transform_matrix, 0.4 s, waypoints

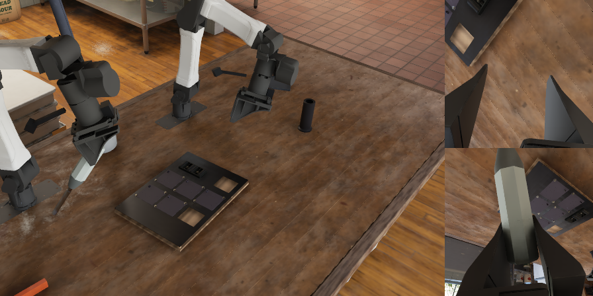R 283 -208 222, 25 20 -95, -78 62 -7, 34. L 314 266 126, 3 -44 -90, -58 73 -37, 75. Camera 1034 -653 883, -51 62 -60, 75 66 4
right matrix: -0.569 -0.785 0.245 0.283 -0.763 0.615 0.200 -0.208 -0.308 -0.073 -0.949 0.222; gripper: 0.034
left matrix: -0.817 -0.577 0.025 0.314 -0.528 0.728 -0.437 0.266 0.234 -0.370 -0.899 0.126; gripper: 0.075

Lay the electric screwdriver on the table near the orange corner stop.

right matrix: -0.543 -0.816 0.197 0.263 -0.829 0.559 0.032 -0.243 -0.136 -0.145 -0.980 0.194; gripper: 0.024
left matrix: -0.919 -0.391 0.054 0.309 -0.388 0.871 -0.300 0.288 0.070 -0.297 -0.952 0.125
